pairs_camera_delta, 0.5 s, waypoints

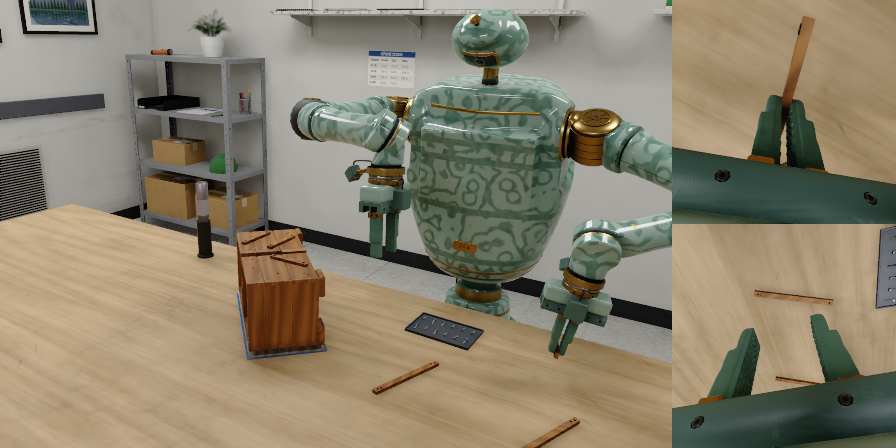R 89 44 1068, -1 98 20, 55 -16 82, 45. L 413 228 1068, -19 92 35, 93 28 -23, 7. Base. Camera 626, 2 -95 -32

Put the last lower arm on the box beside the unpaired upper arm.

R: position x=+24 y=-8 z=+26 rotation rx=-10.5 ry=-30.2 rz=-7.5 grip=-3 | L: position x=-106 y=-67 z=+15 rotation rx=+4.0 ry=+4.6 rz=+22.5 grip=-7 | base forward=+0 left=+0 turn_left=+0.0
